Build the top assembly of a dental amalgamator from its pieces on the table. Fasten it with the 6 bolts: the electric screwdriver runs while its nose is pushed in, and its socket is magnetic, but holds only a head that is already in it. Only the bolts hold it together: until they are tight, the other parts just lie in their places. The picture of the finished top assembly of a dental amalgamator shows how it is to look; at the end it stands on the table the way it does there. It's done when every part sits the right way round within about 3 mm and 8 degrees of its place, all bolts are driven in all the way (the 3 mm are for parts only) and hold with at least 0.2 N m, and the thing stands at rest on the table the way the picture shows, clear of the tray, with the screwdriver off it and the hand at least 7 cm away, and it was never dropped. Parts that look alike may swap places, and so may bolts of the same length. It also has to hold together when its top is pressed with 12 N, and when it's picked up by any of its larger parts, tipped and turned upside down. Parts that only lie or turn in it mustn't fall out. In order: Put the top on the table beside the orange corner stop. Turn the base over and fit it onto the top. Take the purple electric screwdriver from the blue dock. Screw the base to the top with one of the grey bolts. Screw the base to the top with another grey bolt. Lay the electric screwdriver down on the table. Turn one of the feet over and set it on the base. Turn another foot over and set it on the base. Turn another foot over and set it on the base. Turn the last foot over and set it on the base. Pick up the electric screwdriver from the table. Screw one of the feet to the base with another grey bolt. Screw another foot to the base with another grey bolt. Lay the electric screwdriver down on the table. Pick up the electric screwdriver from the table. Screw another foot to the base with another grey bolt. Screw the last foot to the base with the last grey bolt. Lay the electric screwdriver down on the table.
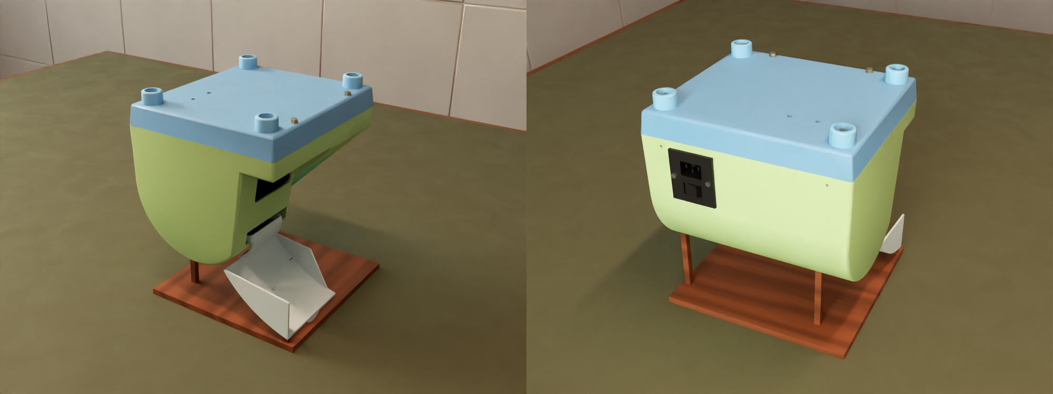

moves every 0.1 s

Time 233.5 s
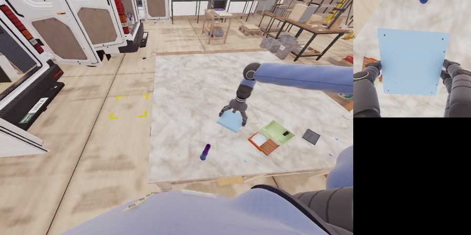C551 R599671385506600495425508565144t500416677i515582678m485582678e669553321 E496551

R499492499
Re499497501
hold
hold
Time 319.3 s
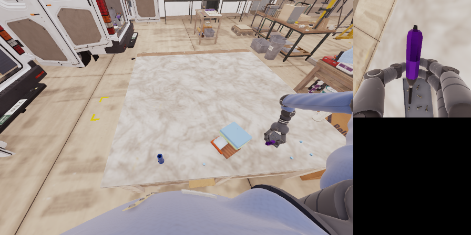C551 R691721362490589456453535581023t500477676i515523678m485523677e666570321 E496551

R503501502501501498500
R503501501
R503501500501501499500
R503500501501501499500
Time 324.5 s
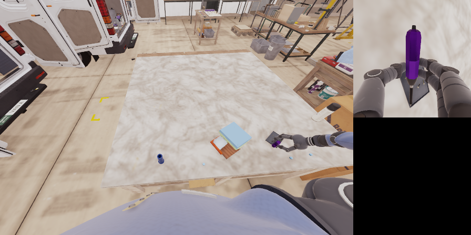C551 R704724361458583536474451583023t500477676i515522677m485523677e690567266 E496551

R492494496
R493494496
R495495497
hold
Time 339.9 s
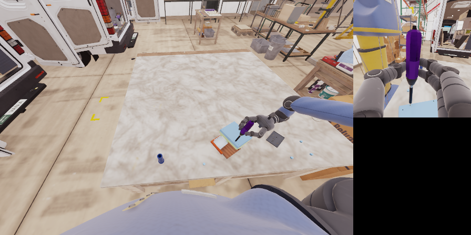C551 R599649346406509466466501594023t500477676i515522678m485523677e687564282 E496551

hold
Rm500478491
hold
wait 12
R498499498
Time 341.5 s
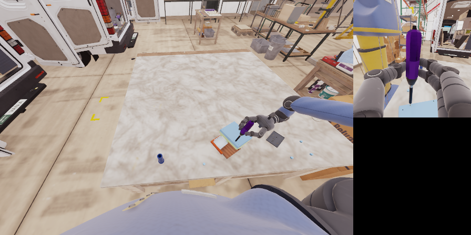C551 R599649346406509466466501594023t500477676i515522678m485523677e687564282 E496551

R497500498
R497501498
R497501498
R497501498
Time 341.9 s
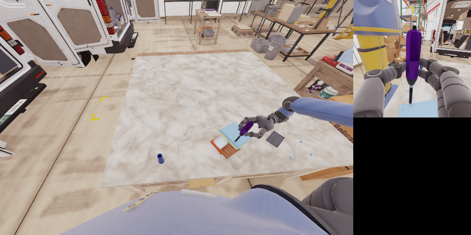C551 R598650346406509466466501594023t500477676i515522678m485523677e687565282 E496551

hold
R498499499
R498499499
hold
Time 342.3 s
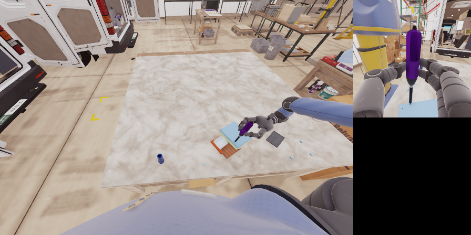C551 R598650346406509466466501594023t500477676i515522677m485523677e686565283 E496551

R497500498
hold
R498500498
R498500498
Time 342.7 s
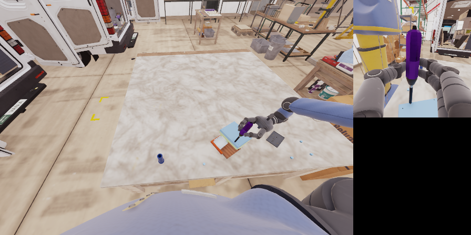C551 R598651346406509466466501594023t500477676i515522677m485523677e686565283 E496551

R498500498
R498500498
R498500498
R497500498
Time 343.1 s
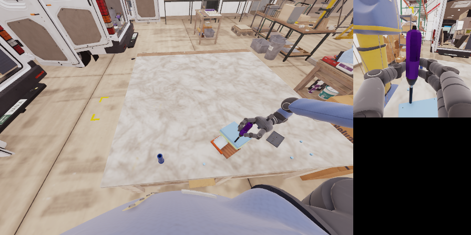C551 R599652346406509466466501594023t500477676i515522677m485523677e686565283 E496551

R497501498
hold
R498498499
hold
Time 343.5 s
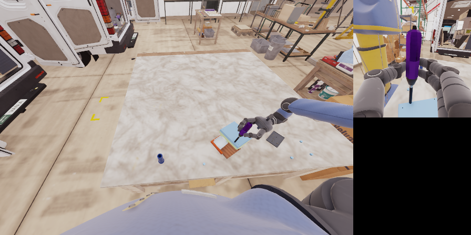C551 R598652346406509466466501594023t500477676i515522678m485523677e686566284 E496551

R498498498
hold
hold
Ri500478491
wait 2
R498499499
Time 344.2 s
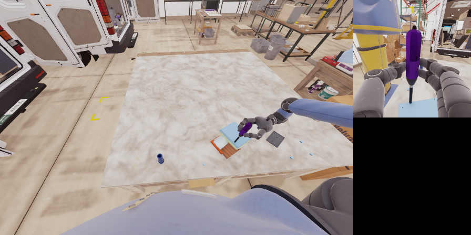C551 R598652346406509466466501594023t500477676i515522677m485523677e686566283 E496551

hold
hold
hold
hold
hold
hold
hold
hold
hold
hold
hold
hold
hold
hold
hold
hold
hold
hold
hold
hold
hold
Rt500529487
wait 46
Rt500529486
hold
hold
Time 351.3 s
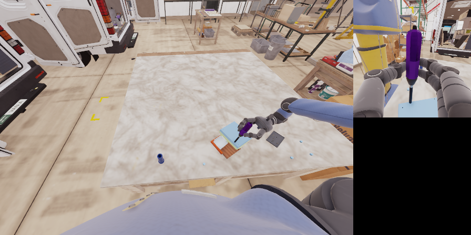C551 R599652346406509466466501594023t500477676i515523677m485523677e686566284 E496551

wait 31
R498499498
R498500498
hold
hold
R498500499
R498501499
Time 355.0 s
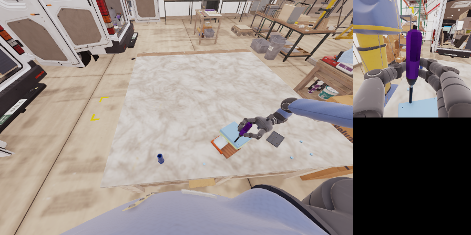C551 R599653346406509466466501594023t500477676i515523678m485523677e686566284 E496551

hold
R498500498
hold
R498500498
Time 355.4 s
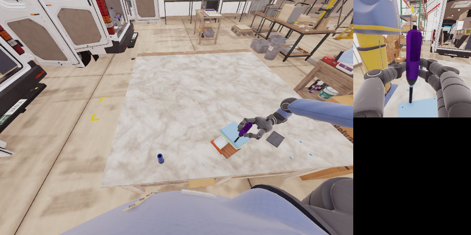C551 R599653346406509466466501594023t500477676i515523678m485523677e686566284 E496551

hold
R498501498
Rt500528487
hold
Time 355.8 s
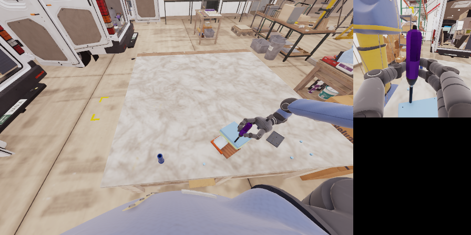C551 R599653346406509466466501594023t500477676i515523678m485523677e686566284 E496551

hold
hold
hold
R498501499
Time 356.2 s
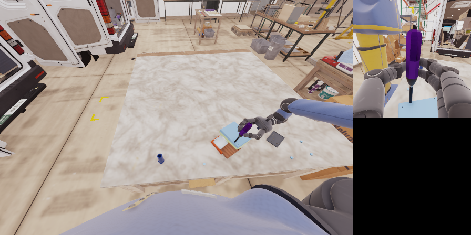C551 R599653346406509466466501594023t500477676i515523678m485523677e686566284 E496551

hold
R498500498
R498500498
hold
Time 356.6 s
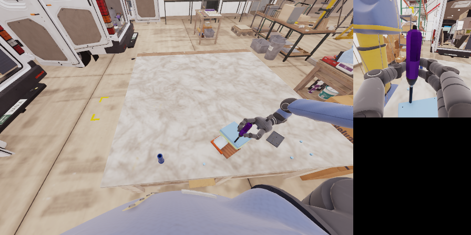C551 R599653346406509466466501594023t500477676i515523678m485523677e686566285 E496551

hold
R498501498
hold
hold
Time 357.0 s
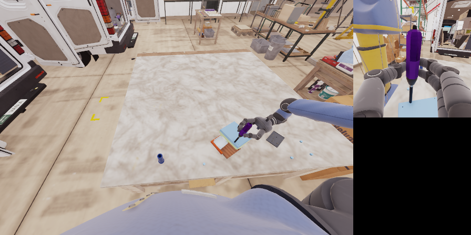C551 R599653346406509466466501594023t500477676i515523678m485523677e686566285 E496551

hold
hold
Re495539498
hold
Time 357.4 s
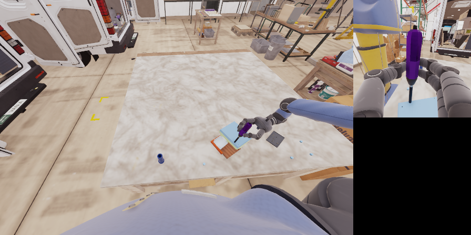C551 R598654347406509466466501594023t500477676i515523678m485523677e686567285 E496551

hold
R499500497
R499501497
hold
